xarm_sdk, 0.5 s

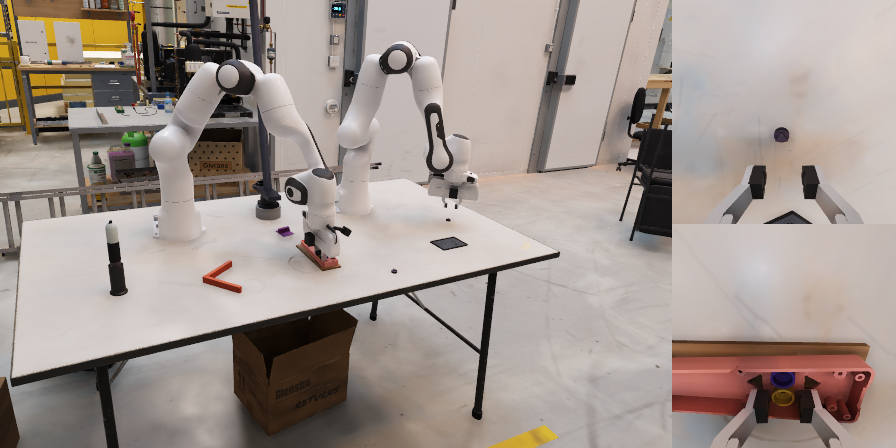R 451 8 27, -4 3 -100, 100 0 -4, 24. L 308 672 68, 0 0 -100, 64 77 0, 30. Camera 1811 -701 746, -81 45 -37, 47 88 5
right.set_servo_cartesian([451.2, 8.3, 27.0, -177.9, -1.9, 90.1])
right.set_gripper_position(257)
left.set_servo_cartesian([307.9, 672.0, 67.7, -179.8, 0.1, 140.4])
left.set_gripper_position(323)

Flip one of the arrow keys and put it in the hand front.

right.set_servo_cartesian([449.9, 16.0, 61.5, -179.7, -0.2, 90.2])
